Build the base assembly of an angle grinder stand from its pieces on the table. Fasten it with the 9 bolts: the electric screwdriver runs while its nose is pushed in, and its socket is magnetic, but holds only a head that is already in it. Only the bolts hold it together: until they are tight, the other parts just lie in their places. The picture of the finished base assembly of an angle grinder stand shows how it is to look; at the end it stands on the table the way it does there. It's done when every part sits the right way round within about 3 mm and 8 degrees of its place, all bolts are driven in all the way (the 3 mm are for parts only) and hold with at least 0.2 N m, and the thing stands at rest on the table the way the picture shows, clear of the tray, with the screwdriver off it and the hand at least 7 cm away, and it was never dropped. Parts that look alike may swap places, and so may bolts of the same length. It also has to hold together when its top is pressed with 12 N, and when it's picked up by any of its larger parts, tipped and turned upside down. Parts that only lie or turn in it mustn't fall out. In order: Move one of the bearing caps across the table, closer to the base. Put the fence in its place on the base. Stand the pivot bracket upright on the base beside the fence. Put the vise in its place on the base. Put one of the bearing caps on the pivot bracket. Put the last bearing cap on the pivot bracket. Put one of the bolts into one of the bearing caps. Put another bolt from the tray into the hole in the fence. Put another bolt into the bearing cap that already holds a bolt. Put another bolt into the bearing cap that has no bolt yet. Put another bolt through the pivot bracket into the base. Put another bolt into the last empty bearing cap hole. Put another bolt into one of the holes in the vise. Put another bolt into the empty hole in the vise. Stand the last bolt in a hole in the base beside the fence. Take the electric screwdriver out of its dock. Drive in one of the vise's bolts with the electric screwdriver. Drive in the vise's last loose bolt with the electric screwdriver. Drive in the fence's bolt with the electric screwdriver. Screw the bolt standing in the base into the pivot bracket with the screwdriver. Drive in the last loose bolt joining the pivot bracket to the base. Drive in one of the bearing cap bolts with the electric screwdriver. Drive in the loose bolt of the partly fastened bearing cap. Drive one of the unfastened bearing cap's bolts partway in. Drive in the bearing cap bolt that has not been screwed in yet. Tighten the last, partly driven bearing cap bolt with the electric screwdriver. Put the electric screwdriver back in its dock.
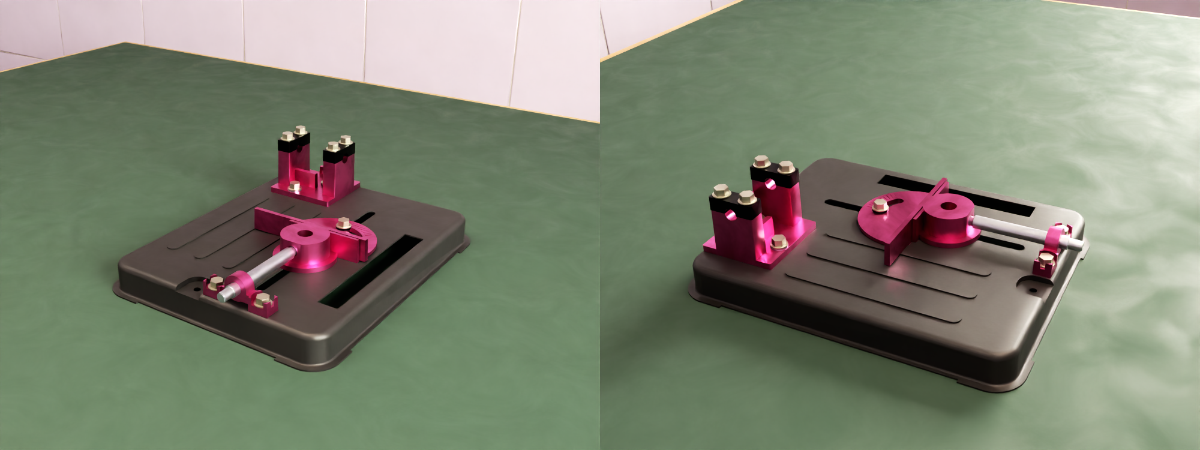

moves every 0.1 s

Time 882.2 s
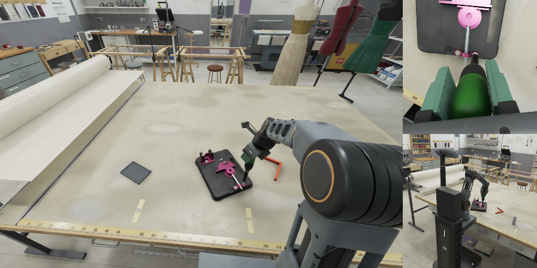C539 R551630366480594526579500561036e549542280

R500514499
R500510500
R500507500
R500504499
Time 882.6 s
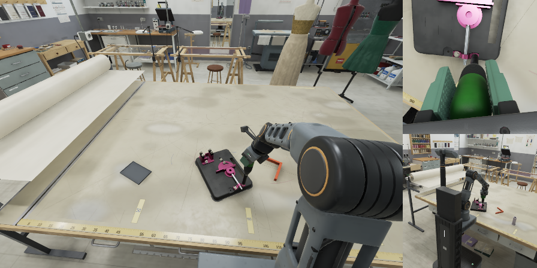C539 R551634366480595526579500561036e549543282

hold
R500502500
R500501500
hold
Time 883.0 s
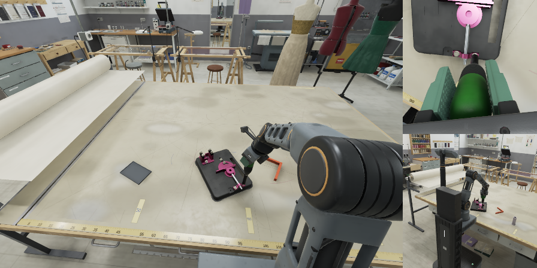C539 R551635366480595526579500561036e549543282

R500501500
hold
hold
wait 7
R499503501
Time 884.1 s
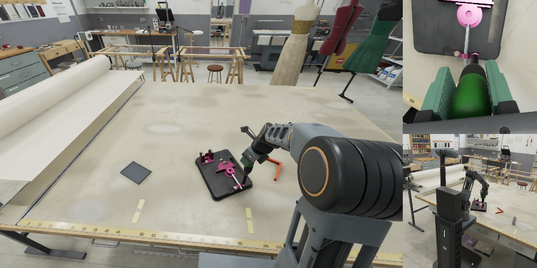C539 R551634366480595526579500561036e549543282

hold
R500504500
R500504500
hold
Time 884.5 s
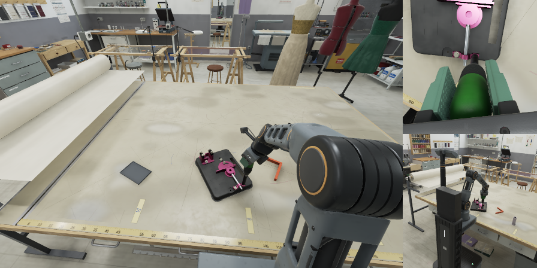C539 R551636366480595526579500561036e549543283

R500501500
R500503500
hold
R500503500
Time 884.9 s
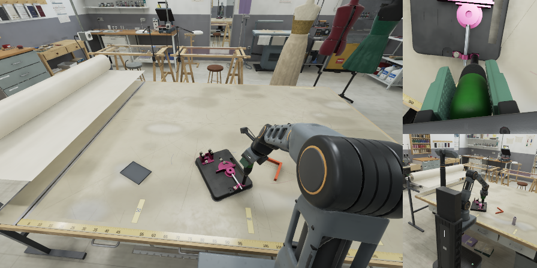C539 R551636366480595526579500561036e549543283

R500503500
hold
R500503500
R500504500
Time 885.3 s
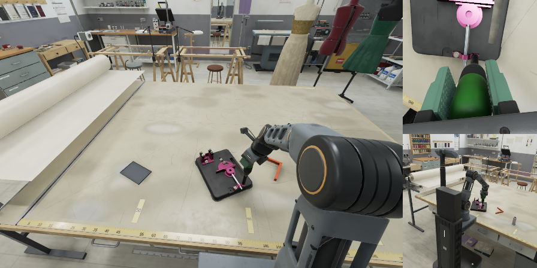C539 R551636366480595526579500561036e549543283

hold
hold
hold
hold
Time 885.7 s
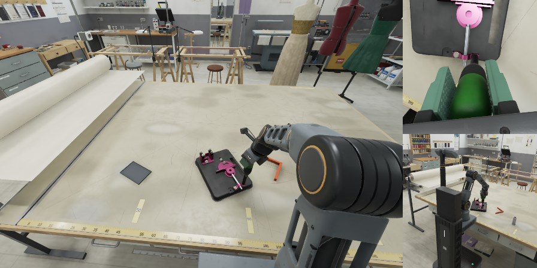C539 R551636366480595526579500561036e549543283

hold
hold
hold
hold
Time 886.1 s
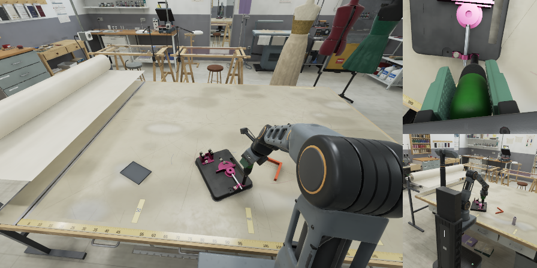C539 R551636366480595526579500561036e549543283

hold
hold
hold
R500503500
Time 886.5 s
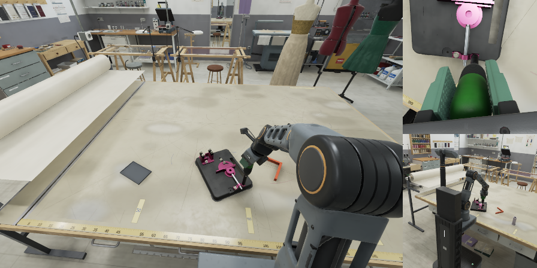C539 R551637366480595526579500561036e549543283

hold
R500503500
R500504501
hold
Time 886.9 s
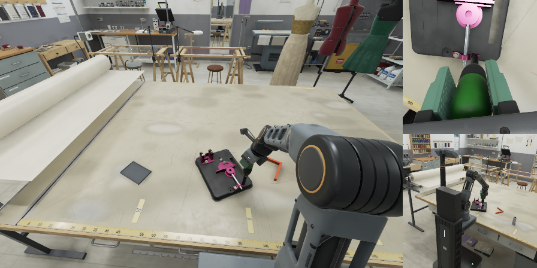C539 R551637366480595526579500561036e549544284

hold
R500503500
hold
R500503500
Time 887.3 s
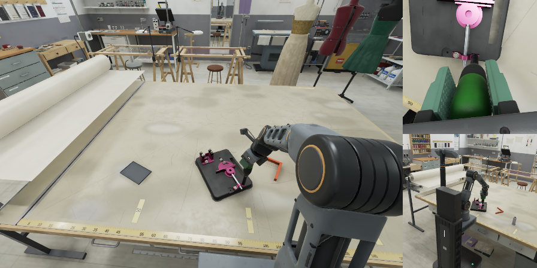C539 R551637366480595526579500561036e549544284

R500504500
hold
hold
hold
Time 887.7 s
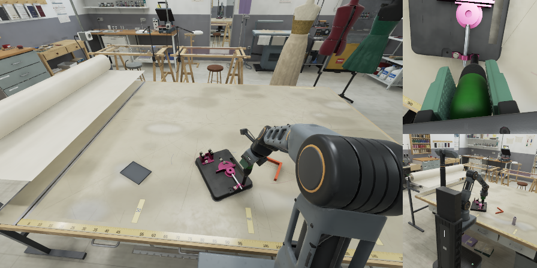C539 R551638366480595526579500561036e549544284

hold
R500504500
hold
hold
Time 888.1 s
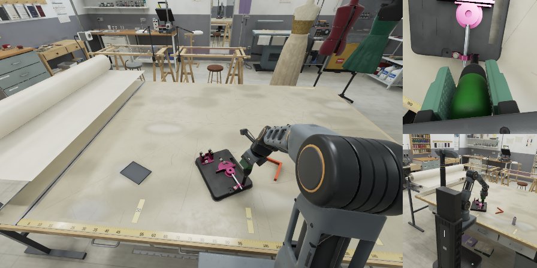C539 R551638366480595526579500561036e549544284

hold
R500504501
hold
hold
R500504500
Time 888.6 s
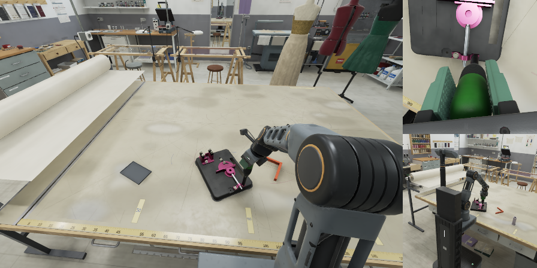C539 R551638366480595526579500561036e549544284

hold
hold
hold
hold
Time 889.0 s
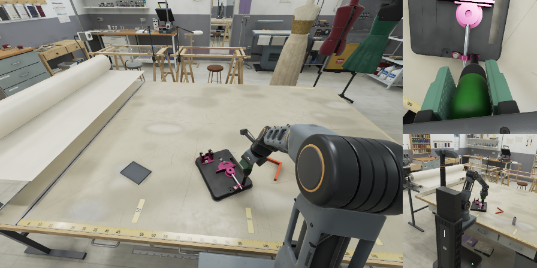C539 R551638366480595526579500561036e549544284

hold
hold
hold
hold
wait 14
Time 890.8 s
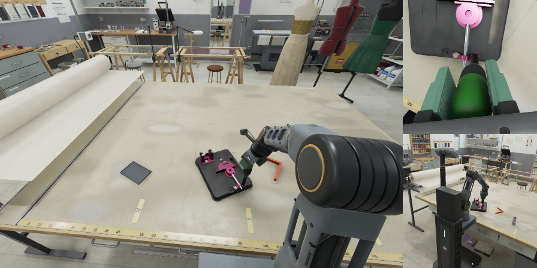C539 R551638366480595526579500561036e549544284

hold
hold
hold
hold
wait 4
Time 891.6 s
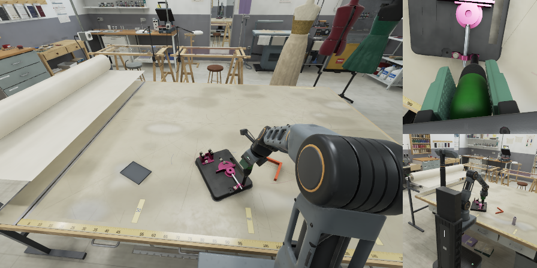C539 R551638366480595526579500561036e549544284

hold
hold
hold
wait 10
R500501501
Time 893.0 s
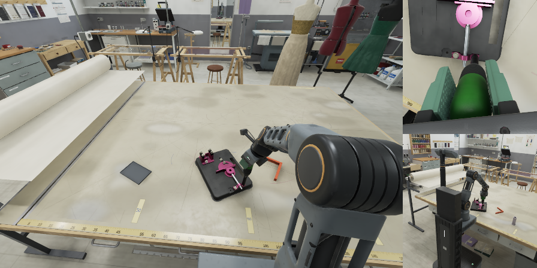C539 R551638366480595526579500561036e549544284

R500495501
R500484501
R500471501
R499457503
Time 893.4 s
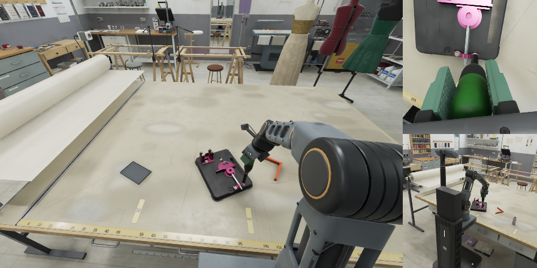C539 R551630367480595526579500561036e549543281

R495452506
R489453516
R483458527
R478471537
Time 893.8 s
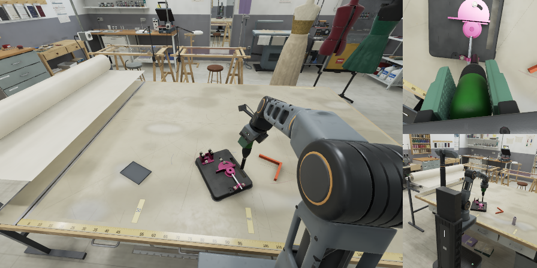C539 R545611375480595526579500561036e547542280

R474484543
R473497544
R473508544
R477521538
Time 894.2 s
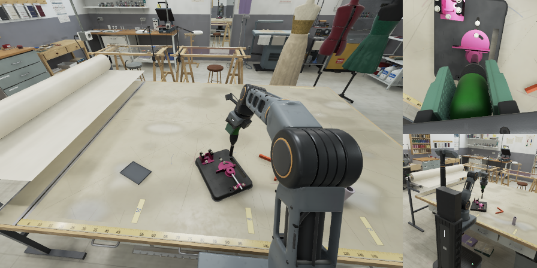C539 R534612393480595525579500561036e545549295

R483533529
R490537518
R495533509
R499523502
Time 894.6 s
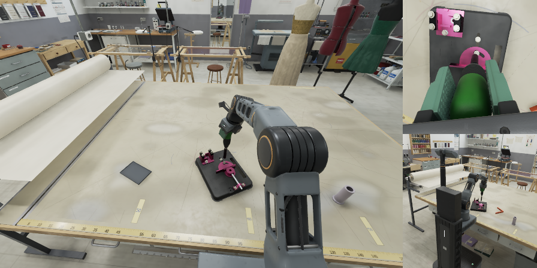C539 R530626400480595526579500561036e543556305

hold
R501501499
hold
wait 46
R501500500
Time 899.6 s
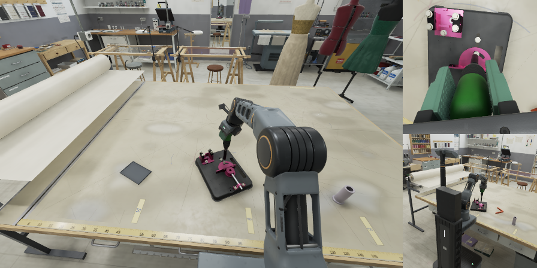C539 R530627400480594526579500561036e543556306

R501505500
R502512501
R502515501
R501514500
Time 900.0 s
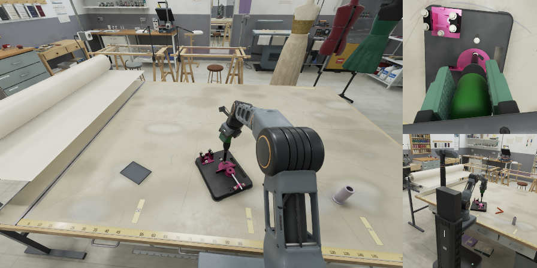C539 R531632400480595526579500561036e543558307

R500510500
R500508499
R500505500
hold
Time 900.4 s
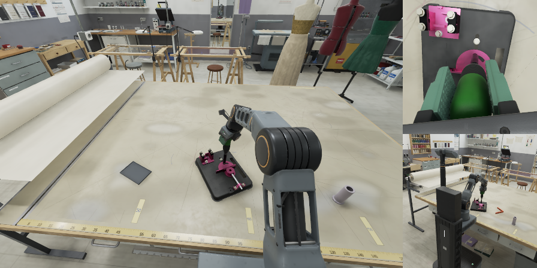C539 R531635400480595526579500561036e543559308

hold
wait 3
R501501499
hold
R500501498
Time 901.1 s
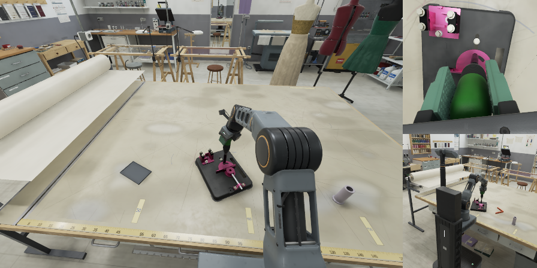C539 R531635400480594526579500561036e543558308

hold
hold
hold
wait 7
R501502499
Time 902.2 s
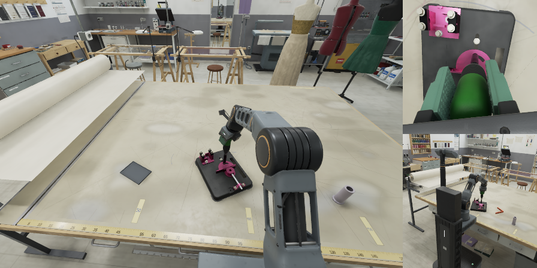C539 R531635400480594526579500561036e543558308

R501504499
hold
R500504499
hold
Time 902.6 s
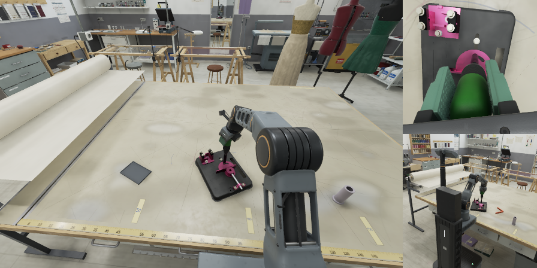C539 R531636400480594527579500561036e543558308

R500504499
hold
R500504500
R500504500
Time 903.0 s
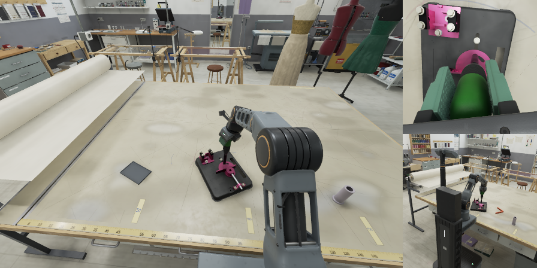C539 R531636400480594526579500561036e543558308

hold
R500505500
hold
hold
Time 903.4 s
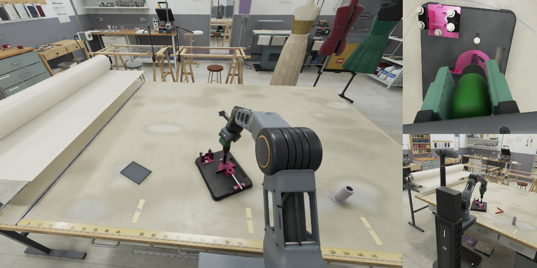C539 R531637400480594526579500561036e543558308

hold
R500504500
hold
R500504500
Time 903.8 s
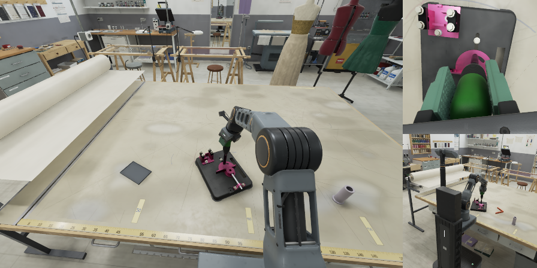C539 R531637400480594526579500561036e543558308

hold
hold
hold
hold
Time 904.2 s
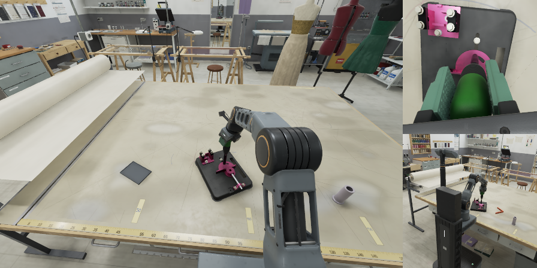C539 R531637400480594526579500561036e543558308

hold
hold
hold
R500504500
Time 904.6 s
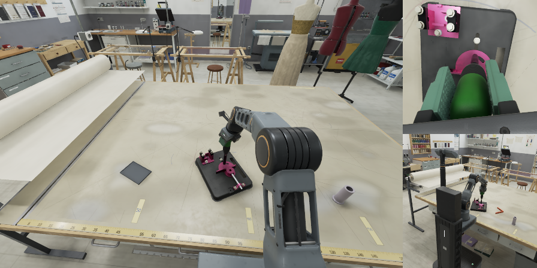C539 R531637400480594526579500561036e543558308

hold
R500504500
R500504500
R500505500
